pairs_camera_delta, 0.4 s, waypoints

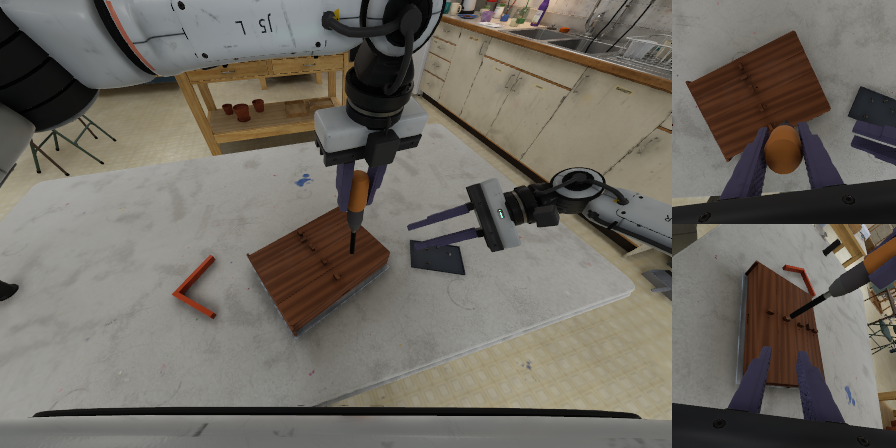R 177 26 488, -84 31 45, -34 -94 1, 33. L 34 -43 398, -5 52 86, 94 -26 21, 37. Base. Head 0 50. Camera 576, 0 -64 -77

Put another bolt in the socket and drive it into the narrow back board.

R: position x=+49 y=-31 z=+47 rotation rx=+19.4 ry=+6.4 rz=-24.8 | L: position x=-55 y=-41 z=+32 rotation rx=+0.1 ry=-0.2 rz=+0.1 grip=-10 | base forward=+0 left=+0 turn_left=+0.0
